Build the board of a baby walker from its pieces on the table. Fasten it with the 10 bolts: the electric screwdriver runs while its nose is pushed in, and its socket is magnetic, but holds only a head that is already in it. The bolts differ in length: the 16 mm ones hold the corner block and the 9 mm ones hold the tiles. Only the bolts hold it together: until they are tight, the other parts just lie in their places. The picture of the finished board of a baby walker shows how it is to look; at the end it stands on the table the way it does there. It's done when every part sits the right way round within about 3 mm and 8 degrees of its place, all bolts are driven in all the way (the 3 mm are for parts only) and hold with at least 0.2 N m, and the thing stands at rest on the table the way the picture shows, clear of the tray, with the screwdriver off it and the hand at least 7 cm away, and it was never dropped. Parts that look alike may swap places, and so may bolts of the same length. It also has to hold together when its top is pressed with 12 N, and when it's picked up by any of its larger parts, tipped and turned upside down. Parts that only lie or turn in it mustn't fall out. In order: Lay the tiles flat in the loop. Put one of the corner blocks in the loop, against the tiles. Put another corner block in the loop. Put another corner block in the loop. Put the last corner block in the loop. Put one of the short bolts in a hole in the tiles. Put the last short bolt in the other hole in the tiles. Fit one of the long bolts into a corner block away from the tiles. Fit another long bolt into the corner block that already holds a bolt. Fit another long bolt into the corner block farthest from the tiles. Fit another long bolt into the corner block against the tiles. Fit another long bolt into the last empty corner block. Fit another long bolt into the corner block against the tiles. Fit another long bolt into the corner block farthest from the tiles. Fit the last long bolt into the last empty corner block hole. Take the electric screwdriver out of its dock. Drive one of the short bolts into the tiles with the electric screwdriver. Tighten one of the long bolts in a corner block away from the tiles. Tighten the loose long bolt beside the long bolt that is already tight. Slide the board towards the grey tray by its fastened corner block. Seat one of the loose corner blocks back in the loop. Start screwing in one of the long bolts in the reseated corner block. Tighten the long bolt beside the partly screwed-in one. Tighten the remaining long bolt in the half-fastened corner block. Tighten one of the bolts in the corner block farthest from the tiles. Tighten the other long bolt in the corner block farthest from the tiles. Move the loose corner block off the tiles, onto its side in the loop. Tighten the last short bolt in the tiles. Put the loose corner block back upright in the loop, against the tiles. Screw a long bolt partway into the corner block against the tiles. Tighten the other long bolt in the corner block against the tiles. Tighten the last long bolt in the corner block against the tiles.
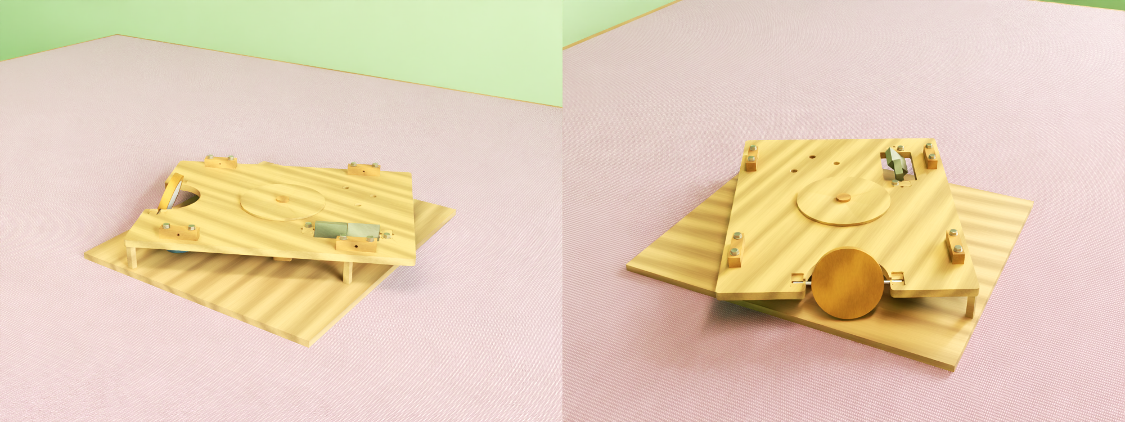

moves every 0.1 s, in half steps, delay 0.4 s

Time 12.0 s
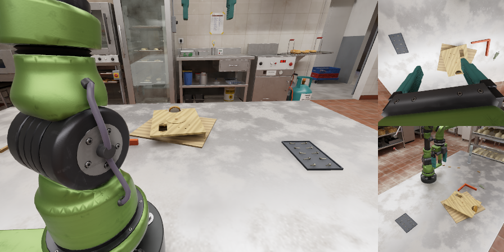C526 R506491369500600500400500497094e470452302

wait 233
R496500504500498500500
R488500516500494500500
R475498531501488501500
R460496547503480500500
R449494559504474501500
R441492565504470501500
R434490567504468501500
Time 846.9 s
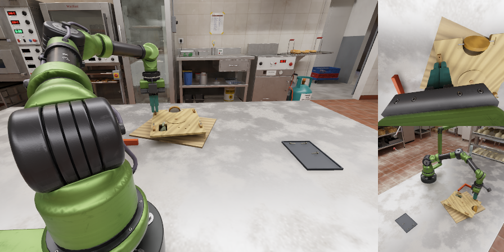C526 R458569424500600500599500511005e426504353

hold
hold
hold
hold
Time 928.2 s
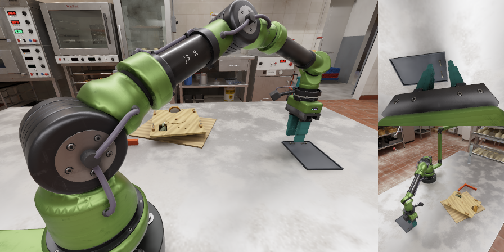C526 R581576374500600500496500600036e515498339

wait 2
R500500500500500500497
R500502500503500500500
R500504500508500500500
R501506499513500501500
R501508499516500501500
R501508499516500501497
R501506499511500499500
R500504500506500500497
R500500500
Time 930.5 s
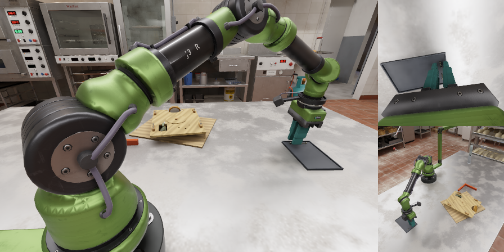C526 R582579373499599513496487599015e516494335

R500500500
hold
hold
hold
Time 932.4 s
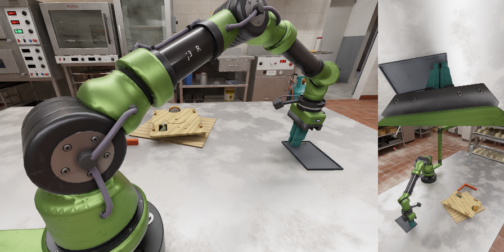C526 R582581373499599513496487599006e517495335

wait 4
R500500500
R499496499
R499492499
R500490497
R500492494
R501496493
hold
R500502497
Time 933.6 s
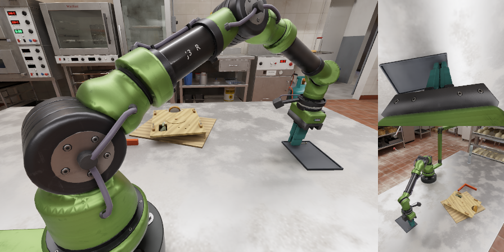C526 R582580373499599513496487599006e516495335

R500504497
hold
hold
hold
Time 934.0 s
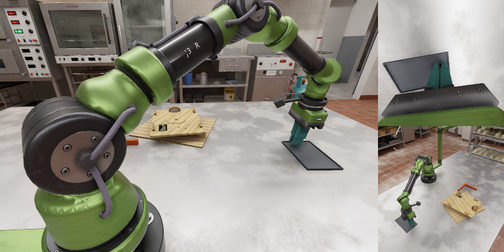C526 R582579372500599513496487599006e516494334

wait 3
R500502500
R501506499
R501510499
R500510500
R501508501
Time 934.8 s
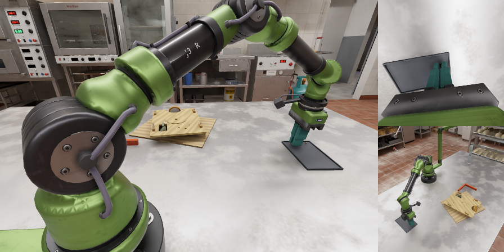C526 R582580372499599513496487599006e516494334

R500500500
hold
hold
hold
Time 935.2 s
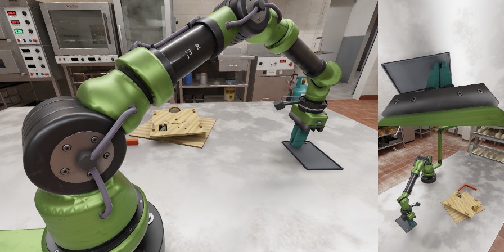C526 R582581371500599514496486599006e517494334

hold
hold
hold
R500500500500500500506
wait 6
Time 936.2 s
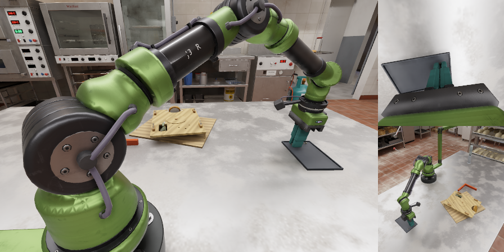C526 R582581371499599513496487599006e517494334

hold
hold
hold
hold
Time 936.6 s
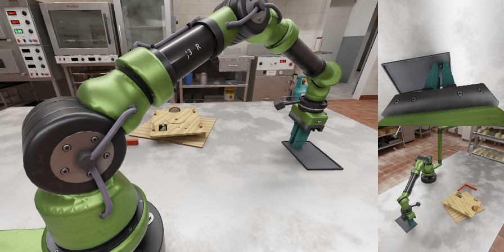C526 R582581371499599513496487599012e517494334

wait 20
R499498501
R499492501
R500482500500500497500
R500468500500500492500
R500462500499500483504
R500462500496500469500
R500470500494500456500
R501480501493500448497
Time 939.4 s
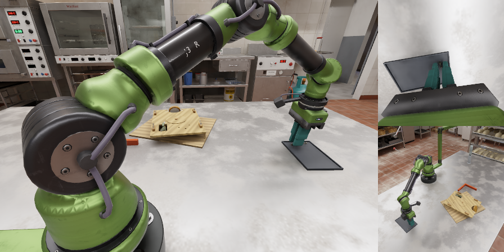C526 R582578372501599513496487599012e516493334

R500490500492500447500
R500498500492500449500
R500498500494500456500
R500498500496500469500
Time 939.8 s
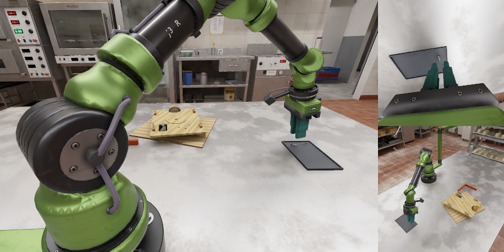C526 R582571372526596511493491599016e506483336

R500498500498498482500
R500500500
R500500500500500497500
hold
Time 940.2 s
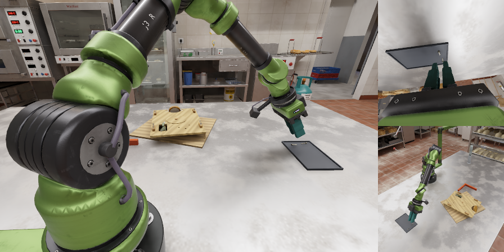C526 R582570371557582506491498600013e490479344

hold
hold
hold
hold
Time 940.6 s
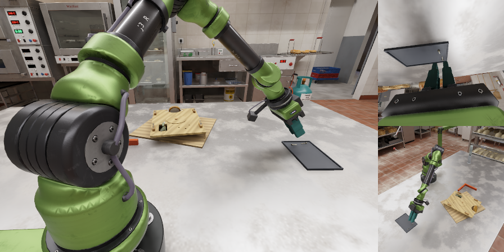C526 R582570371561579506490499600013e486480346

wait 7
R501506501
R500512503
R501522501
R501530501
R503528500
R500518500
R500508500
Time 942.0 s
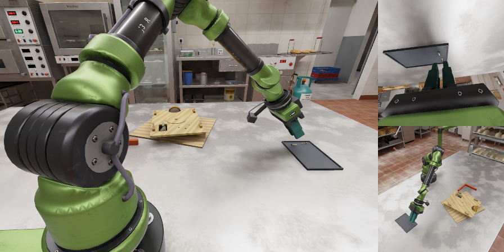C526 R582572372561579506490500600013e487481347

hold
R500500500
hold
hold
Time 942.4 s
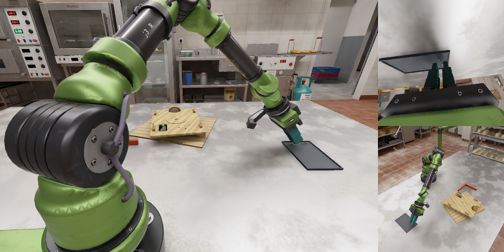C526 R582577372561579506490500600013e488484348

hold
R500502500
R499504499
R499506499
R500508500
R500510500
R499510501
R499510499
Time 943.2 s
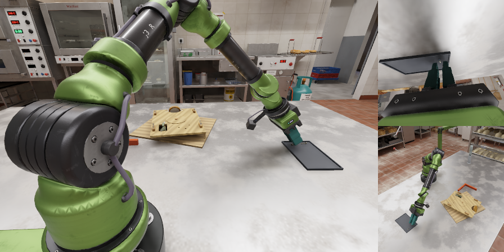C526 R582577372561579506490500600013e488485349

R500510497
R500500500
hold
hold
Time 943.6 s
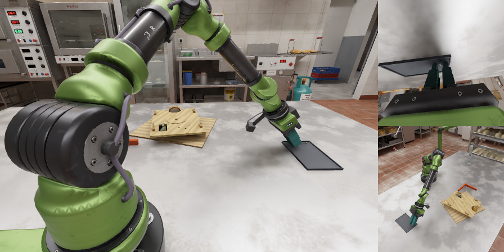C526 R582579372561579506490500600013e489486349

hold
hold
hold
R501500499500500500495
R500500497
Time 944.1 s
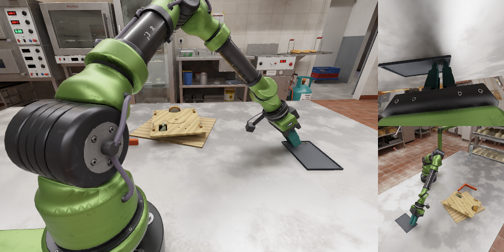C526 R582579372561579506490500600013e489486349

hold
R500500500499500499504
hold
R500500500500500500497
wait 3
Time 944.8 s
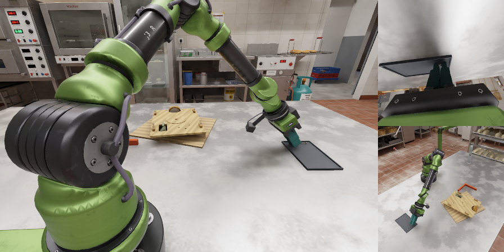C526 R582579371562579506490500600007e489486349

hold
hold
hold
hold
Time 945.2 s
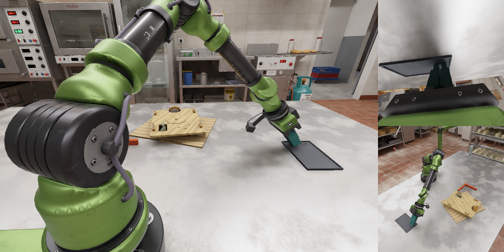C526 R582579371562579506490500600006e489486349

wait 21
R500498500
R500492500
R500484503499498501500
R493470510494494500500
R487458520489488501500
R478450536480476501500
R471448547472466501500
R460454559465458500500
